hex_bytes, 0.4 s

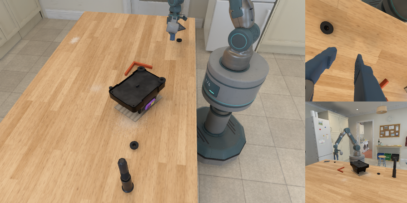R 134 766 1262, -2 100 -8, -8 -9 -99, 52. Base. Camera 858, 0 74 67, 100 0 0

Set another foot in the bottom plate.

9EC4859177FD8098566AA800800800
